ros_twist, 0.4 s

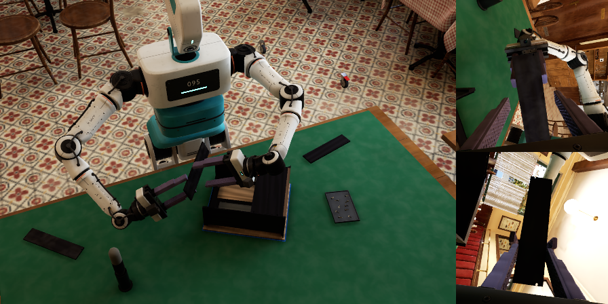R 469 -135 1002, 6 93 37, -24 -34 91, 52. L 463 -78 1023, -51 -75 -42, -23 -35 91, 83. Base. Camera 1451 -347 2160, -66 24 -71, 36 93 -2

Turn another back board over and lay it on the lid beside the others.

right_twist: {linear: {x: 0.000, y: 0.001, z: 0.001}, angular: {x: 0.00, y: 0.00, z: 0.00}}
right_gripper: {position: 0.042}
left_twist: {linear: {x: -0.031, y: -0.051, z: -0.031}, angular: {x: 0.00, y: 0.00, z: 0.00}}
left_gripper: {position: 0.073}
cmd_vel: {linear: {x: 0.000, y: 0.000}, angular: {z: 0.000}}
